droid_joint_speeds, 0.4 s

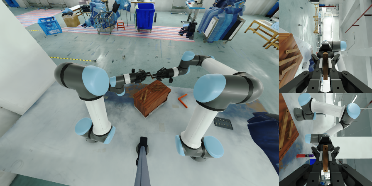R joints 4 21 86 17 21 -89, 477 -29 346, -42 91 0, 1 0 100, 11. L joints 7 17 129 236 32 90, 488 29 346, 43 -91 0, 1 0 100, 11. Camera -87 11 856, 60 9 -80, 15 -99 0

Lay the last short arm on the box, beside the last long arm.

[0.00, 0.00, 0.00, 0.00, 0.00, 0.00, 0.64, 0.00, 0.00, 0.00, 0.00, 0.00, 0.00, 1.00]
